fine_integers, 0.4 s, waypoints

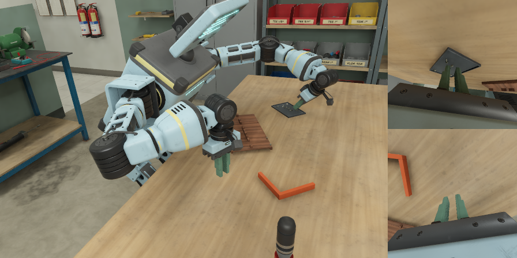R 429 -330 107, 0 0 -100, -42 -91 0, 17. L 533 361 38, -56 24 -79, -39 -92 0, 12. Base. Camera 734 -1055 674, -42 78 -47, 90 44 -7
42927,-33001,10684,30665,-6721,38,1664,53254,36095,3757,-27961,5746,9564,1204,0,0,0

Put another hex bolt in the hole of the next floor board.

42902,-33002,10707,30669,-6750,43,1664,50777,37167,2451,-27961,5747,9564,1204,0,24,0
